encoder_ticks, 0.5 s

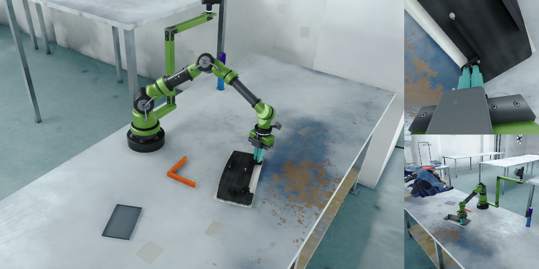R joints -45 54 -41 78 14 73 77, 483 165 34, 0 -5 -100, -99 14 -1, 6. Camera 996 -1009 1005, -47 68 -56, 81 58 3
1538,2666,1576,2938,2210,2874,2923,6

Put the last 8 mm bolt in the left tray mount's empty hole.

1536,2667,1577,2937,2212,2872,2926,0
